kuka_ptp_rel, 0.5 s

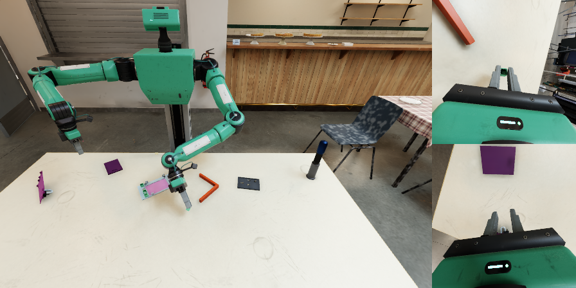R joints 90 68 -99 111 -93 82 -93, 522 -374 941, 0 0 -100, 68 73 0, 28. L joints 64 22 -88 78 20 -84 -12, 746 170 816, 61 42 -68, 73 4 68, 16. Torso joints 650. Base. Camera 1297 273 1510, -83 2 -56, 1 100 1

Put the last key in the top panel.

R: PTP_REL {A1 0.15, A2 0.01, A3 0.08, A4 0.07, A5 0.11, A6 0.19, A7 0.05}
L: PTP_REL {A1 3.25, A2 -6.85, A3 -6.68, A4 0.79, A5 1.88, A6 -4.83, A7 -12.15}
L: GRIP(0.0)
SET_torso({t1 -1.6})
